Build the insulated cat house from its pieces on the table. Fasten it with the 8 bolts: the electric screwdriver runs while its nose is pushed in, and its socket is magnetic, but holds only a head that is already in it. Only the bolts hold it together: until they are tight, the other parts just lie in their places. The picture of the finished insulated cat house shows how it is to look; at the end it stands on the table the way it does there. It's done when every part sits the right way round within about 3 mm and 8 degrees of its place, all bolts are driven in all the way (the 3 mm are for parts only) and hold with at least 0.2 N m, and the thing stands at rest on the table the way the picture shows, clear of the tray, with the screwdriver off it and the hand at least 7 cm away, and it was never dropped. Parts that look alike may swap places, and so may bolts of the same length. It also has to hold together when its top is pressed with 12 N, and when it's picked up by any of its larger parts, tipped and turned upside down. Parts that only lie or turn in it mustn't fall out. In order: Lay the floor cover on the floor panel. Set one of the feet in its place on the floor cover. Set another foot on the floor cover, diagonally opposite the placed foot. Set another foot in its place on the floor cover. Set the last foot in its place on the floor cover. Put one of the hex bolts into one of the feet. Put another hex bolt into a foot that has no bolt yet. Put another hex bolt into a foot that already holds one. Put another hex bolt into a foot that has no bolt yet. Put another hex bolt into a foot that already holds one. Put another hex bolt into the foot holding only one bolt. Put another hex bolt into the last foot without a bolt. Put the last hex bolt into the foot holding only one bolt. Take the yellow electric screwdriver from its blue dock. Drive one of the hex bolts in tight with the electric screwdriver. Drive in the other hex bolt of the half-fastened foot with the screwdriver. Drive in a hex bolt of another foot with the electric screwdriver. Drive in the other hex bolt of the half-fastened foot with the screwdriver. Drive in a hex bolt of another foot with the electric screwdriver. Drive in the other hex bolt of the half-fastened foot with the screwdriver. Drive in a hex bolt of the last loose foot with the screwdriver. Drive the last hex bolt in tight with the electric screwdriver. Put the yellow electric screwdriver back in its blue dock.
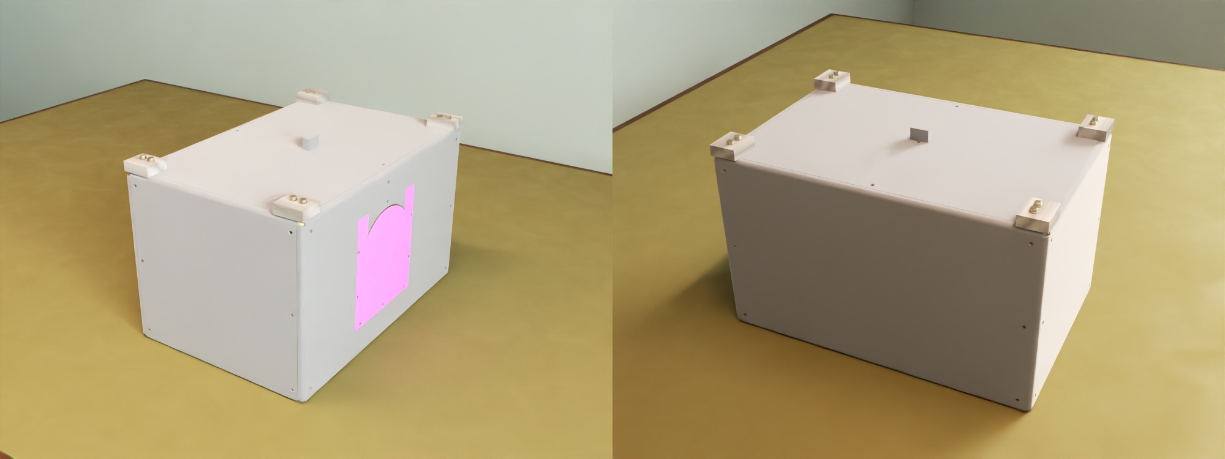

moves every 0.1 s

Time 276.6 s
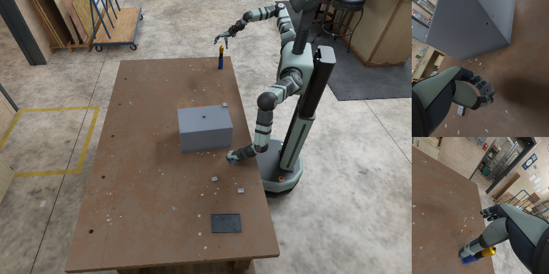C548 R532742694480597488412487546081t513490603i518589604m503589605r489590602e630682703 L542799469501600499586498448022t513480605i520446606m505445605r491464549e575691474

L482467500498496498500
L476461501497495497500
L471459501497494497500
L468461502497493498500
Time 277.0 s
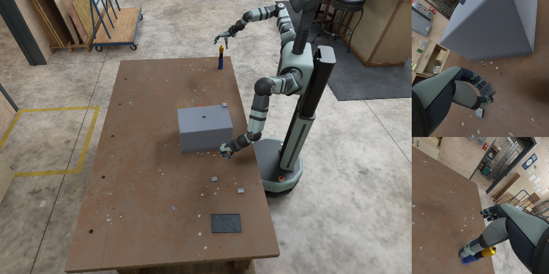C548 R532742695480597488412487546081t513490603i518589604m503589605r489590602e630682703 L532784469505600495589493455022t513480605i520446606m505445605r491464549e571678483

L465463503498493498500
L463465505498493498500
L463467508498492498500
L463469511499491499500
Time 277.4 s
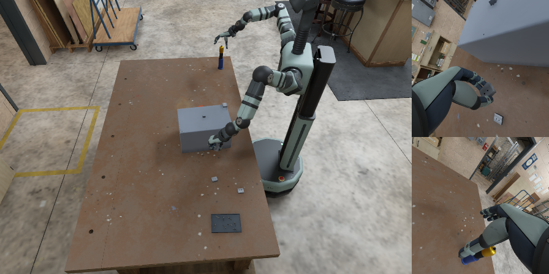C548 R532742694480597488412487546081t513490603i518589604m503589605r489590602e630682703 L516770472509599493593489466022t513480605i520446606m505445605r491464549e569669493

L462470513499491500500
L461472512499490501500
L461474513499490501500
L461476517500489501500
